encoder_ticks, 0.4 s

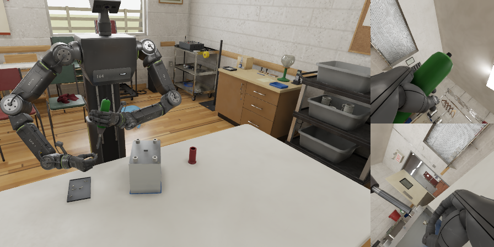R joints 3 51 -50 81 11 50 114, 388 -177 165, -1 100 5, 100 1 5, 0, tips 15 32 90, 16 43 91, 5 37 53, -9 36 47, -18 35 43. L joints 34 18 -82 99 62 33 61, 372 -170 374, -21 -91 36, -96 12 -27, 0, tips 14 -45 102, 17 -65 105, 3 -39 104, -10 -50 102, -23 -51 91. Torso joints 857. Base. Camera 1340 -369 791, -74 51 -44, 54 84 5
2081,2624,1479,2973,2171,2618,3347,0,15,32,90,16,43,91,5,37,53,-9,36,47,-18,35,43,2438,2253,1116,3179,2757,2422,2741,0,14,-45,102,17,-65,105,3,-39,104,-10,-50,102,-23,-51,91,857,0,0,2048

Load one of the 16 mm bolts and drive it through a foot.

2082,2622,1479,2971,2170,2622,3346,0,15,36,88,17,39,89,5,37,53,-9,35,47,-18,35,43,2478,2249,1066,3131,2709,2458,2817,0,13,-71,87,17,-57,105,5,-26,98,-10,-50,102,-23,-50,91,857,0,0,2048
